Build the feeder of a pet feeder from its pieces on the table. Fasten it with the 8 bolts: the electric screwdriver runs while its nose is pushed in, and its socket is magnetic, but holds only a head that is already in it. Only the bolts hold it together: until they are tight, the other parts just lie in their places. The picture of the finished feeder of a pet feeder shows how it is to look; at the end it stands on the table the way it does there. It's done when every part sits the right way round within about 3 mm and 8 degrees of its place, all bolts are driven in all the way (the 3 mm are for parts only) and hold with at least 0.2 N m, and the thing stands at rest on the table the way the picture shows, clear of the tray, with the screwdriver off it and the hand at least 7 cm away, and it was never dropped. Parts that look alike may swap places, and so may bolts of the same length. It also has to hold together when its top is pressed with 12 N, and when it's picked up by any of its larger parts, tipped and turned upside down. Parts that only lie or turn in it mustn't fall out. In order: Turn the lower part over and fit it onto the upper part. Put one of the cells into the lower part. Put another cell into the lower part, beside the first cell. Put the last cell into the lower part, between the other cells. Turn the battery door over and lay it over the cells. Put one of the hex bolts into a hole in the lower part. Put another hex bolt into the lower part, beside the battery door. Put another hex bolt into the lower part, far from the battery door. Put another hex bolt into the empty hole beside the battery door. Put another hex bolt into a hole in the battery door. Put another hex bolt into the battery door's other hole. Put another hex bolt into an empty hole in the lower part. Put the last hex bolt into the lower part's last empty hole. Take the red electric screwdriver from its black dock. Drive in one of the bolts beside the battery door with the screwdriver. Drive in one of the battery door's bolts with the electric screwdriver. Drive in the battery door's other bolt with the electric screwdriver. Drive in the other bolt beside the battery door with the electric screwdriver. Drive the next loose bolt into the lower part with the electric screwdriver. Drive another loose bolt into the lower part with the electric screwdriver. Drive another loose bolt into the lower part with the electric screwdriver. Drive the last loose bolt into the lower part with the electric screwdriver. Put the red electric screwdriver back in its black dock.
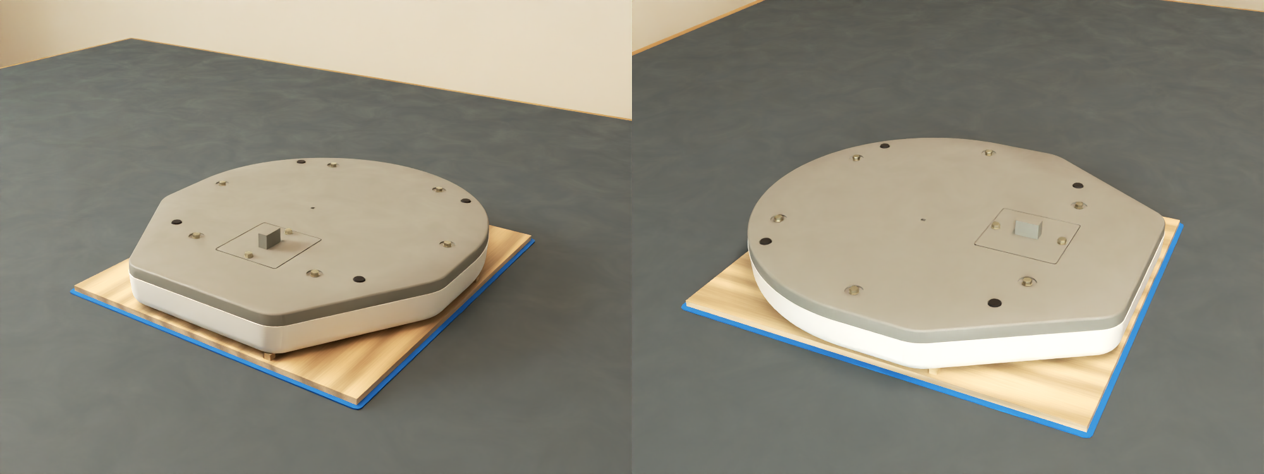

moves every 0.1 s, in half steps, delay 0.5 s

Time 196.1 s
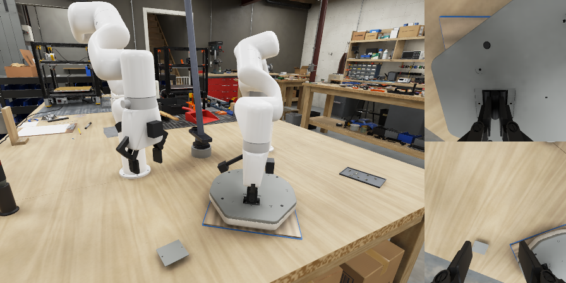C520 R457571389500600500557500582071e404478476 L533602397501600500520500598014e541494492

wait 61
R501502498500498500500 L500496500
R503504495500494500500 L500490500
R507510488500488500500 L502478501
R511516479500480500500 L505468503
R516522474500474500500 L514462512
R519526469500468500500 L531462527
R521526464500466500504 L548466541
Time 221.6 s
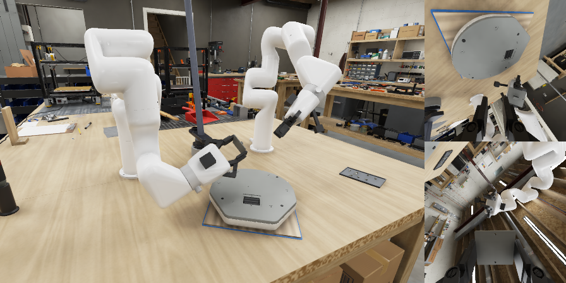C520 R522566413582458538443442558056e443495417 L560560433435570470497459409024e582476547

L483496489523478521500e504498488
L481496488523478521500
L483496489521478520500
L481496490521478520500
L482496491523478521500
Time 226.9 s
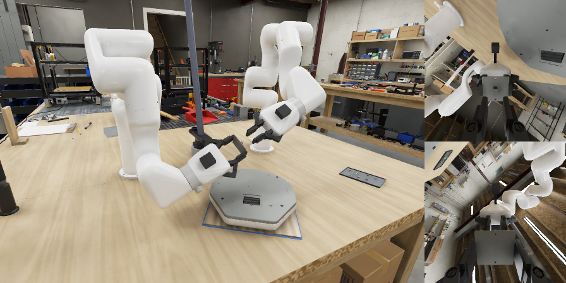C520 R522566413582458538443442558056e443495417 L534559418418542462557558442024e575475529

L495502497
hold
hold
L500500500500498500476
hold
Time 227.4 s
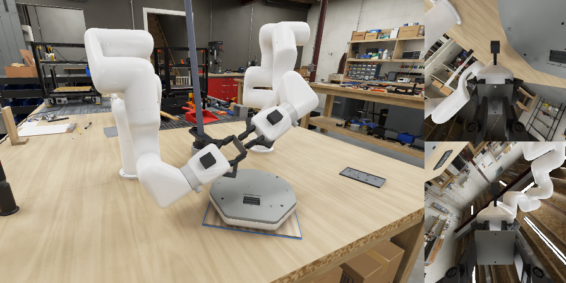C520 R522566413582458538443442558056e443495417 L527563415418542462557558442024e572475523

L500500500500500500500
hold
hold
hold
hold
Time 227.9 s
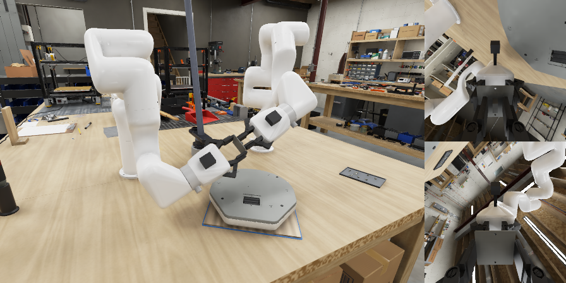C520 R522566413582458538443442558056e443495417 L526563415418542461557558442024e572475522

hold
hold
hold
hold
hold
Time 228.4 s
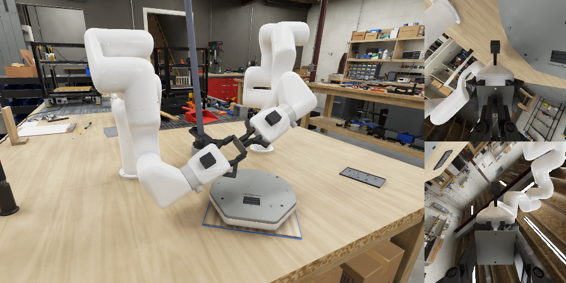C520 R522566413582458538443442558056e443495417 L526563415418542461557558442007e572475522

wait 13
R500500500500500500519
hold
hold
hold
L499500502
hold
hold
R496502498
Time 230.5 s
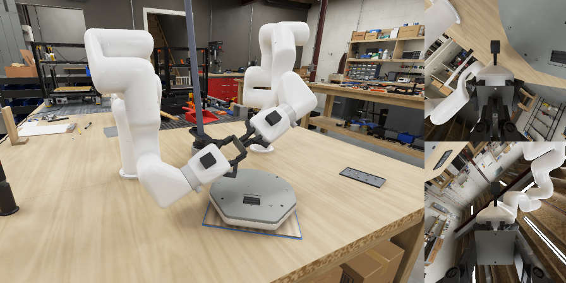C520 R522566413582458538443442558058e443495417 L526563415418542461557558442007e572475522

R491504495
R479510489
R464516483
R449524476498500504500 L500502500498502499500
R444524473496500507500e489506490 L500502500496506498500
R449518478493500517500 L501504498493514496500
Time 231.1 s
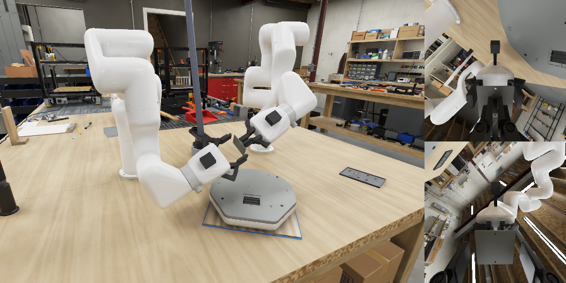C520 R522566413582458538443442558076e443495417 L526563415418542461557558442007e572475523

R455512483490498524500 L503506495490520493500
R460506486487498529500 L501510494487526491500
R464504490485500533500 L501512494485530490500
R467500490481500535500 L501512494483532489500
R468500488483500536500 L503512495482532491500
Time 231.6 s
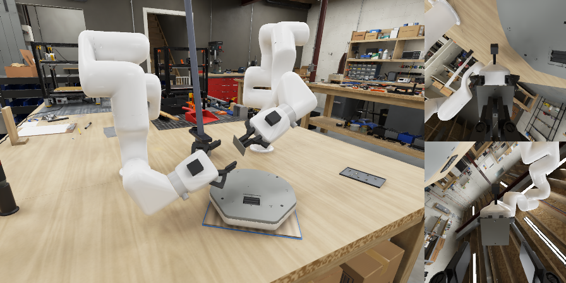C520 R512570408584461538445441559076e441497414 L526564415418542462557557440007e571475522

R468500488483498536500 L503512495482532491500
R467500490483498536500 L503514495483532489500
R465498489483500536500 L502512492483532489500
R466500491483500536500 L501512494483534489500
R467500490483500536500 L501512494483532489500
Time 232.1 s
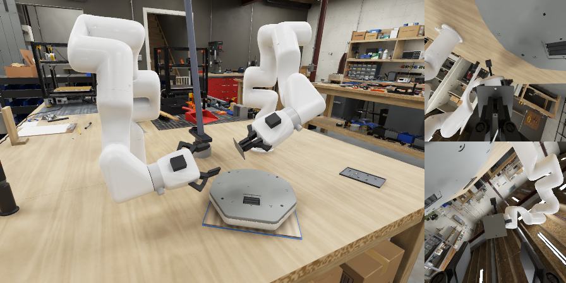C520 R501572404590489541461436567076e434486426 L526566413414546476545544422007e569477514

R466498487482498538500 L503514495483532489500
R465500489483500536500 L503514495483532489500e483518468
R465500489483500536500 L504514493482532491500
R465502489483500536500 L502512492482532491500
R466498487483498536500 L504514493483532489500
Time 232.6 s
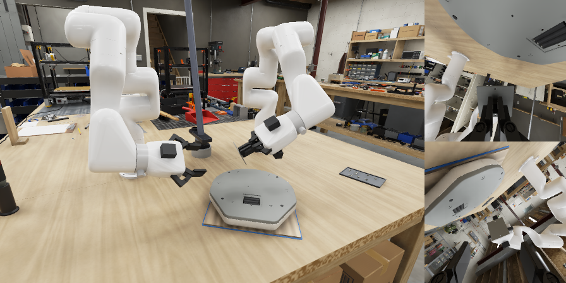C520 R492572401588523541482437576076e427477444 L527570412415552494523527407007e566481504

R465500489483498536500 L502512492483532489500
R464500488483500536500 L502512492483532489500
R464500488483500536500 L503514495483532489500
R465498489483500536500 L501512494481532488500
R467498490483498536500 L502514492483532489500
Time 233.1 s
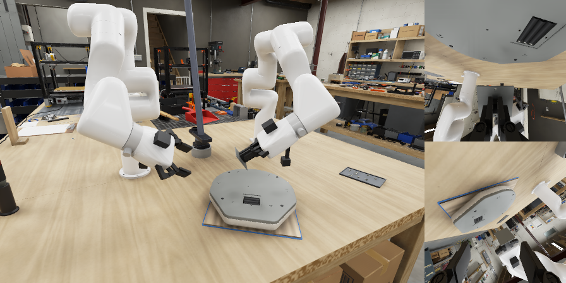C520 R483572398575556535501447585076e420475461 L528573410421560510496511401007e563485496

R465500489485498537500 L502514492483532489500
R464500488485500537500 L504514493483532489500
R464498488483500536500 L503512490481532488500
R463498489483500536500 L502514492483532489500
R463498489483500536500 L504514493483530489500
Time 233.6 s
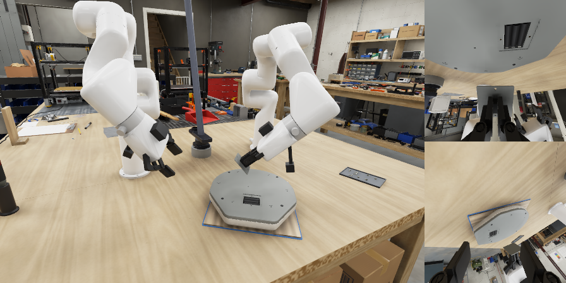C520 R474572395553581524515463592076e416475472 L529576408432570521468497405007e560489491

R464498490487500534500 L505514491483530489500
R469498490488498532500 L502512492481532488500
R477498492490498524500 L502512492481532488500
R487498495493500517500 L503512490481532490500
R493502501 L505514491483532489500
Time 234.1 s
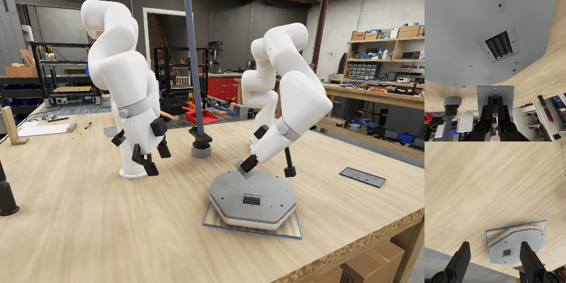C520 R464572392524596511524483596076e416476480 L530580406446580528441488420007e558492488

R497502501 L505514491483532489500
L503514490483532489500
L504514493483530489500e482498509
L501514494481530488500
L502512492481532488500
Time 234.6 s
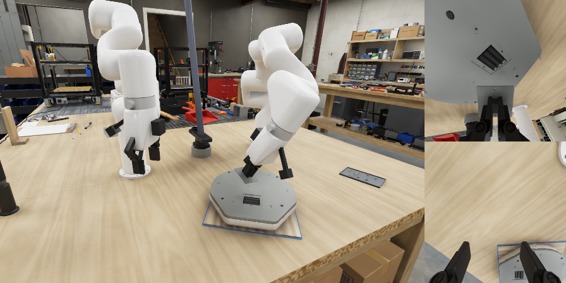C520 R457571389501600500526499597076e418477483 L531584404463589527420483443007e555492488

L506512489481532488500
L504512488483532489500
L501512489483532489500
L503512490481532490500
L504514493481530490500
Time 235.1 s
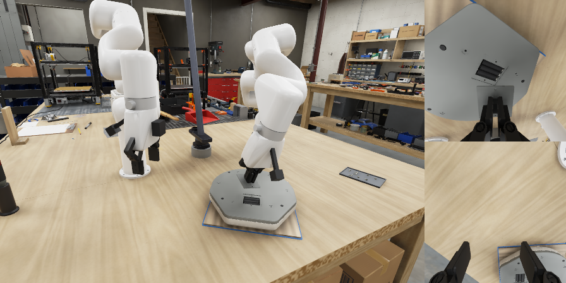C520 R457571389500600500526500597076e418477483 L531587402479595521405485471007e551492489

L504516493483528489500
L501518494489522492500
L503522495491514495500
L501522498495508497500
L498518499
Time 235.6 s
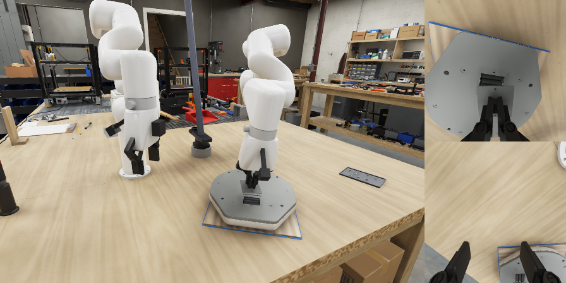C520 R457571389500600501526499597076e418477483 L532590399493599510400493501007e549491492

L498508499
hold
hold
hold
hold
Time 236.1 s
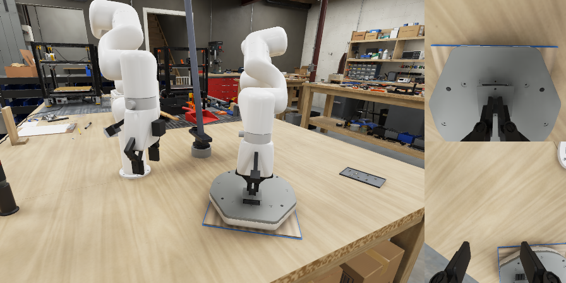C520 R457571389500600501526499597076e418477483 L533596397500600500402500519007e548491493

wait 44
L500502500
L501504498498500499500
L504508497497500496500
L504510497497500496500
L502512496497500496500
L502508496497500496500
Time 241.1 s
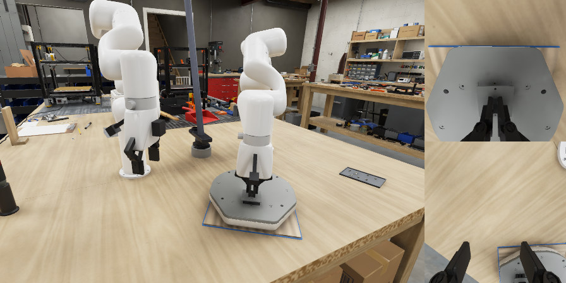C520 R457571389500600501526500597076e418477483 L533597397500600500402500519007e548491493

L501504498497500496500
L501502498
L500506500
L499506502
L501506503
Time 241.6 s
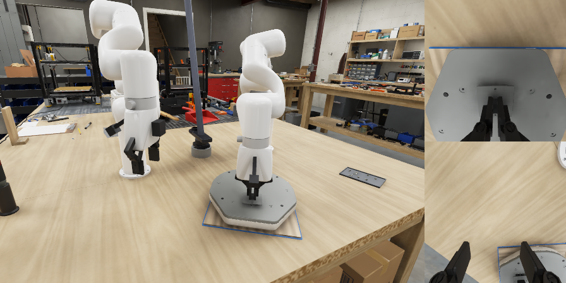C520 R457571389500600501526500597076e418477483 L533599397503600498402503519007e547492492

L501504503
L498502504
L497502505
L495502504
L495502504
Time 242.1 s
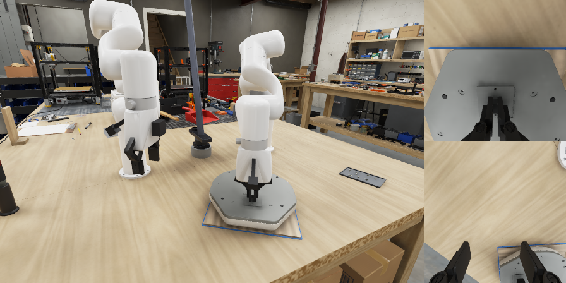C520 R457571389500600501526500597076e418477483 L533600397504600497402504519007e546492492

L495502506
L496502507
L497502505504500502500
L497504505507500504500
L497504505507500504500
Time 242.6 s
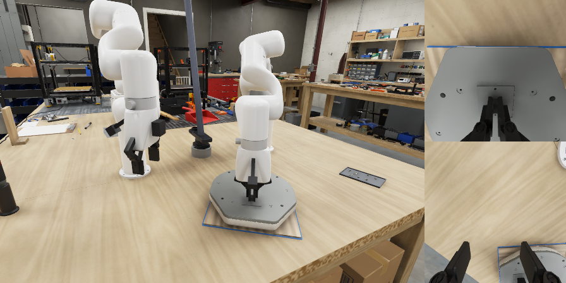C520 R457571389500600501526500597076e418477483 L533600397504600497402504519007e546492493

L497506505507500504500
L497506505507500504500
L497508505
L497506505504500502500
L498506504
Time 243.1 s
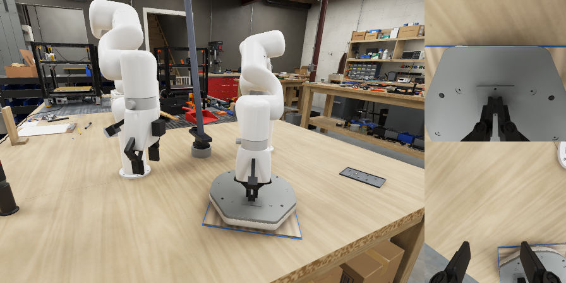C520 R457571389500600501526500597076e418477483 L533600397502600499402503519007e547492492

L499506502
hold
hold
hold
hold
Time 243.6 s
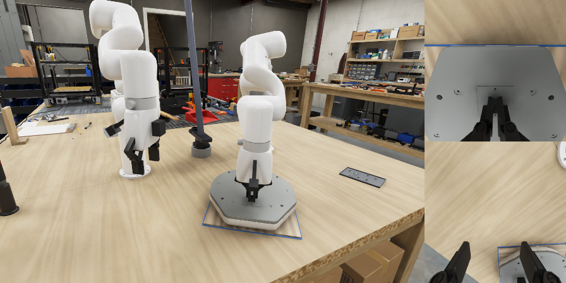C520 R457571389500600501526500597076e418477483 L533601397500600501402500520007e547493491

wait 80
L499506502502500501514
L499506502502500501511
hold
L502504501501500498500
hold
L504500502
L504496500
L503484499
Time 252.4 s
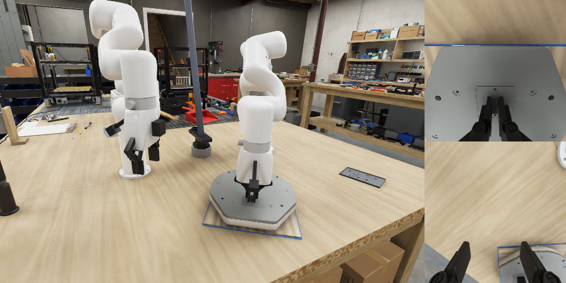C520 R457571389500600501526500597076e418477483 L533601397500600502402499520014e547493490

L503472499
L513462505
L529466513
L551478520
L567490531500498500500e522476527
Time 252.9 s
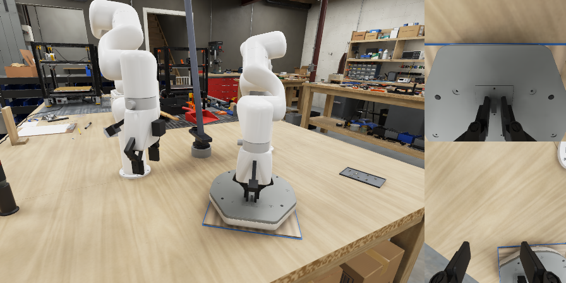C520 R457571389500600501526500597076e418477483 L533601398500600503402500520018e547493491

L583502539
L586504538
L590510538500498500500
L593508538500498500491
L592506539
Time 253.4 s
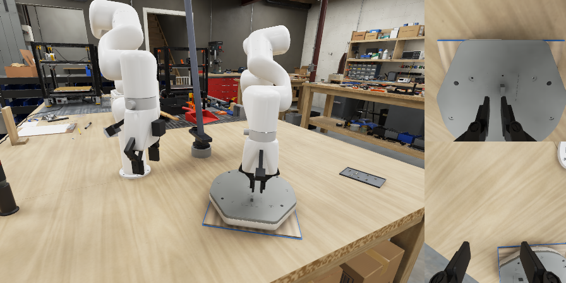C520 R457571389500600501526499597076e418477483 L539594400500600502402500520018e551489495

L591504541500498500500
L593504542
L593504538
L590504538500498500500
L590502540
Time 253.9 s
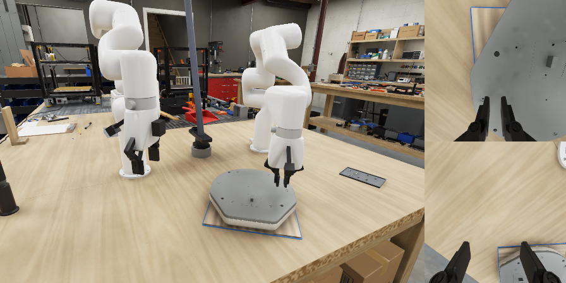C520 R457571389500600501526499597076e418477483 L562595410500600502402500518018e559483502

L592500539
L592502539
L592500539500498500500
L589498538
L591498537498498499500
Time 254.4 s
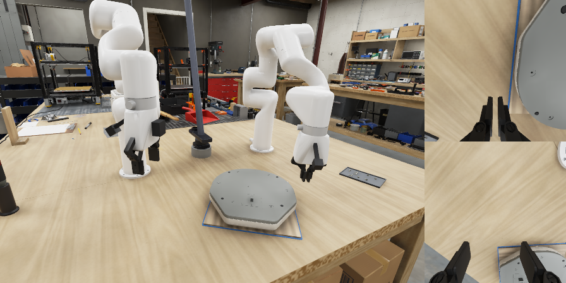C520 R457571389500600501526499597076e418477483 L586596421500600502401500517008e567479508

L588502539
L590500540500498500500e509502496
L594500540
L592502539500498500500
L594504540498498499500
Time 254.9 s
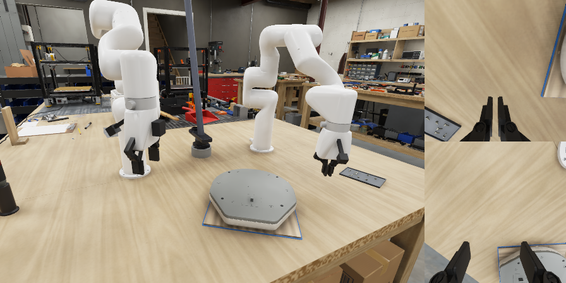C520 R457571389500600501526500597076e418477483 L610596431500600501401500516008e573478511

L592510539
L586520538500498500500
L577526534500498500500
L569528532
L548522521
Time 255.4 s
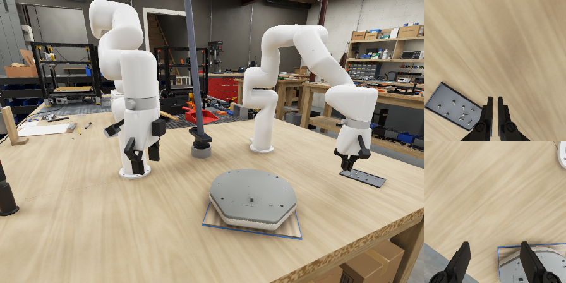C520 R457571389500600501526500597076e418477483 L633596442500600501401500514008e576479509

L531514514
L515504506
hold
hold
hold
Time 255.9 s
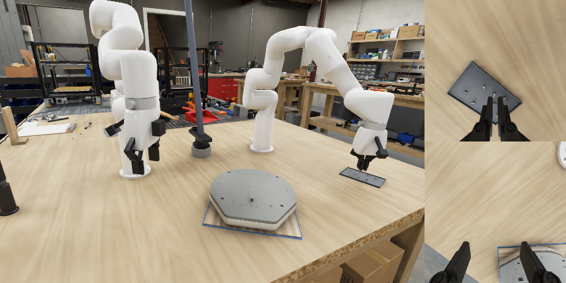C520 R457571389500600500526500597076e418477483 L655601451499600500401499513008e582483501

hold
hold
hold
hold
hold
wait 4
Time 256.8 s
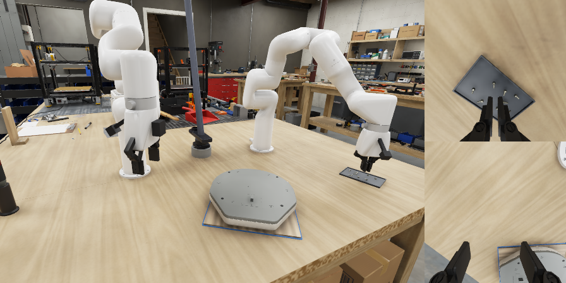C520 R457571389500600501526500597076e418477483 L659603453500600500401500513008e584484499

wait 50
L501504498
L501510498
L501518498e500510482
L501524498
L499528497
L501524498
L503518499
L503508499
hold
L500502500
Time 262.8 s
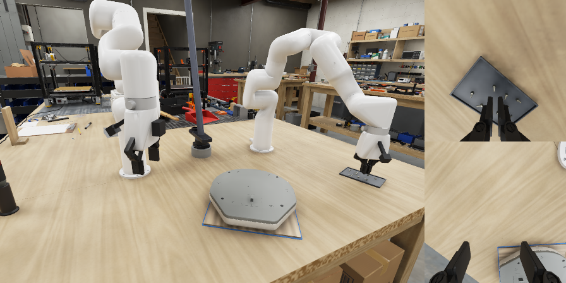C520 R457571389500600501526500597076e418477483 L659607453500600501401500513008e585486496

hold
hold
L500500500
hold
hold
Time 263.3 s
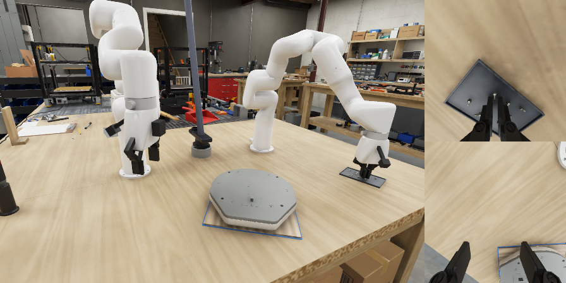C520 R457571389500600501526500597076e418477483 L660611452500600500401500513008e586488494

hold
hold
L500502500
L500504500
L500506500
L502506501
L502506501
L500500500
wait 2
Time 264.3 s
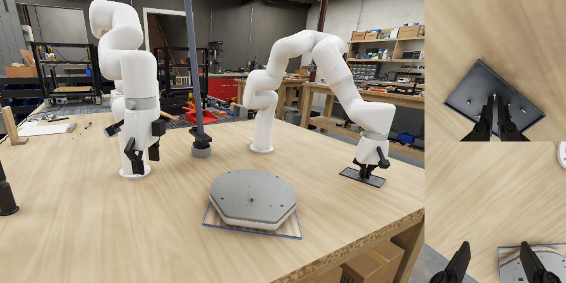C520 R457571389500600501526500597076e418477483 L660611452500600500401500513008e586488493

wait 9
L500502500
hold
L502504501
hold
hold
L502504501500500500492
hold
hold
hold
hold
L497498501
hold
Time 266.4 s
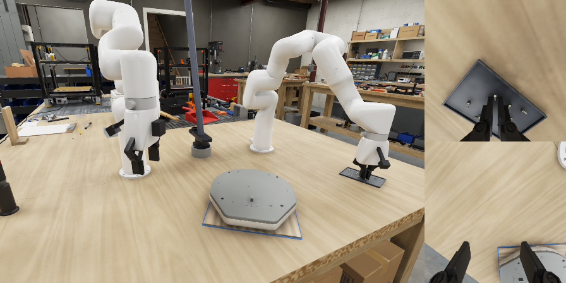C520 R457571389500600501526500597076e418477483 L660612452500600500401500513008e586488493

L500504500
hold
hold
hold
hold
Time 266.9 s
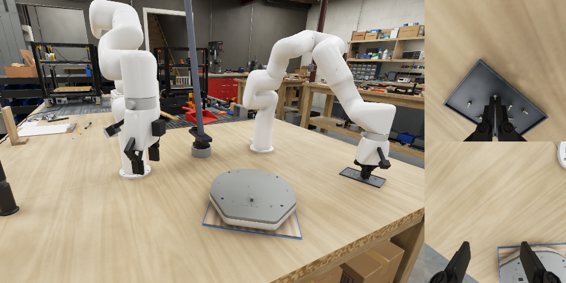C520 R457571389500600501526500597076e418477483 L660612452500600500401500513002e586488493

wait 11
R507500504 L500498500
R519500508499496497500 L499490502
R540502514501492494500 L494474499497502501500
R563506522501490489500 L486458497496504503500
R583506530502486488500 L470450493492512507500
R593506533500484487460 L452448488488518510500
R601506535501484485460 L440452489485524512500
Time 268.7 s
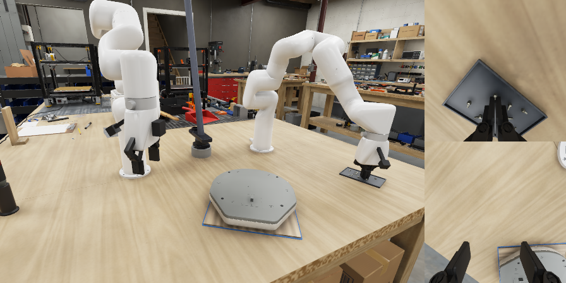C520 R457571389500600501526499597076e418477483 L660612452500600500401500513002e586488493

R603508536501484485460 L430462486481528515500
R601508535501484485460 L429478490481528515500
R602508538501484485460 L429488485481528515500
R602506538502484483460 L427494484480528517500
R605502537500484482500 L427500484480528517500
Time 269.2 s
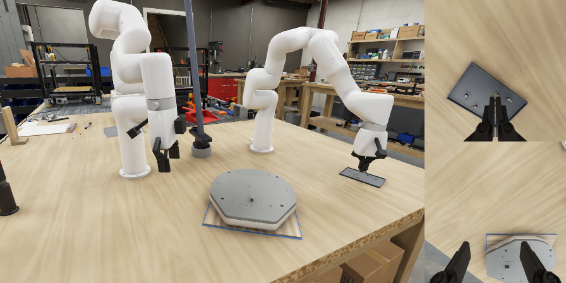C520 R474572395508600502516497599076e417477481 L654602451496600495402497521002e584482503

R601502535499484484500 L429500485481528515500
R603504536499482484500 L428500487481530515500
R596506532501484485500 L431496489481528515500
R599508536502484483500 L428490487480528517500
R601504535500484482500 L424486485480528517500
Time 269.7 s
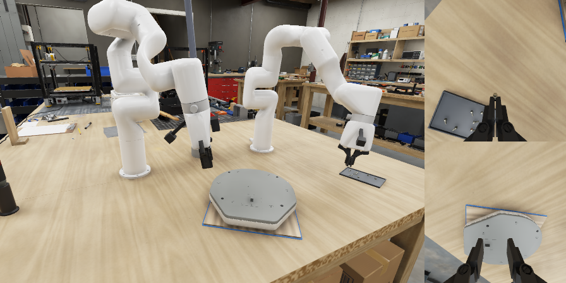C520 R501574405521598505501494600033e421475473 L635596448480596481412491546002e581477516

R604502534499484484500 L425484483481528515500
R605502533501484485500 L426484486481528515500
R602506533501484485500 L426484486481528515500
R600508532500484482500 L430484486481526515500
R602506538500484482500 L437484487482524513500
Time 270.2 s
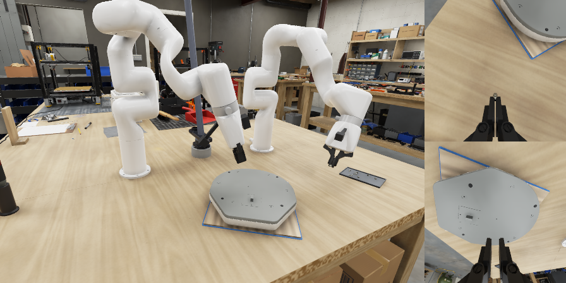C520 R527576415532594510485494599011e429475463 L617595444462588472428490568002e580476520

R600508534501484485500 L451488490485520510500
R590508531500486487500 L466494491491514509500
R576514524499488488500 L484498496
R563520522500492491500 L494498499498502504500
R541520512501496494500
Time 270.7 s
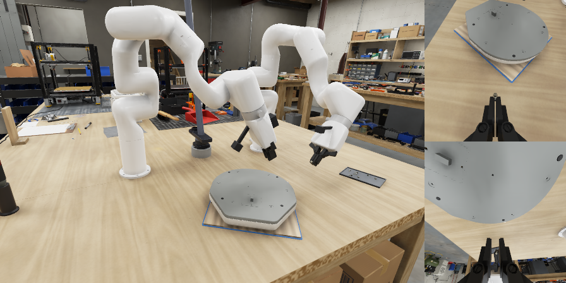C520 R554577424543589517470496595011e442478451 L597591440444577470448496585002e579476521

R523518508
R508510502
hold
hold
hold
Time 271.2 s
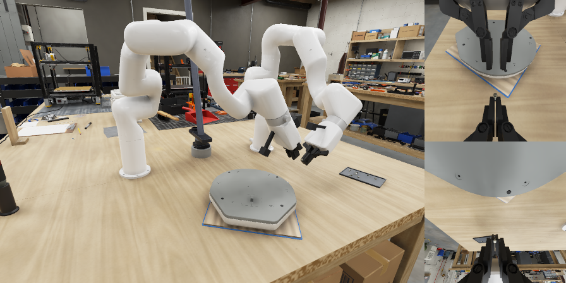C520 R575580432549584523458499591011e455486442 L589589438436571470458500591002e579476520

R500500500
hold
R500500500
hold
hold
hold
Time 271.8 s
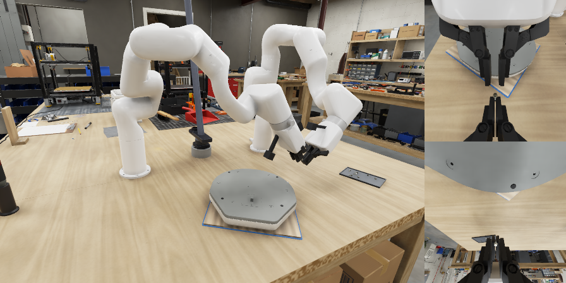C520 R578583433550583524458500591011e458488440 L589589438436570470458500591002e579476520

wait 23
R502504501
R505506503
R506510505
R507506504
R505508503
R507508504
R506512505
R506510505
R504508502
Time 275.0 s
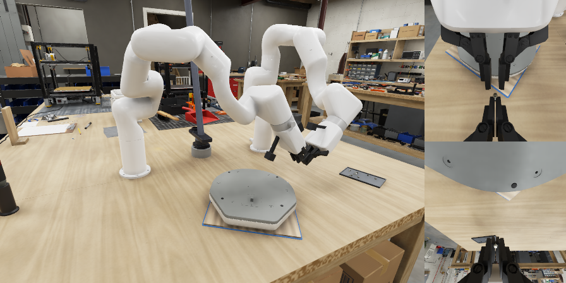C520 R579584434550583524458500591011e459489440 L589589438436570470458500591002e579476520

R506504501
R505506503
R504506502
R500500500 L500500500
hold
